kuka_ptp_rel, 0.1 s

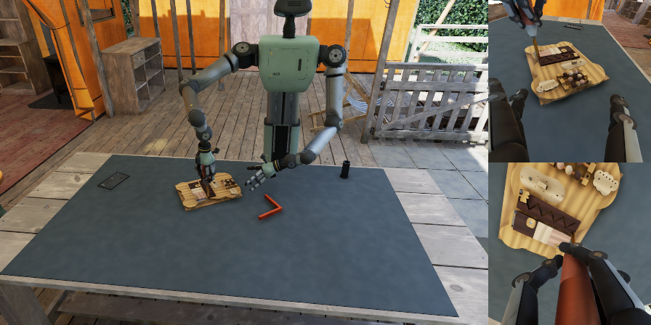R joints 55 52 -66 82 -81 -23 53, 534 -382 144, 4 -4 -100, 49 87 -2, 29, tips 0 -17 144, 23 -6 144, 0 30 148, -23 2 146. L joints 17 8 -43 71 -52 -4 92, 419 -177 89, 0 -91 -42, -100 0 0, 126, tips 0 76 145, 23 -102 130, 0 -74 147, -23 -102 129. Torso joints 866. Base. Camera 1774 -81 987, -85 -8 -52, -9 100 0

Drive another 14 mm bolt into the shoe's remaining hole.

R: PTP_REL {A1 0.30, A2 -0.25, A3 -0.15, A4 -0.88, A5 -0.30, A6 0.81, A7 -0.41}
R: GRIP(14.4)
R: SET_thumb({thumb_x 0.0, thumb_y -0.2, thumb_z 1.0})
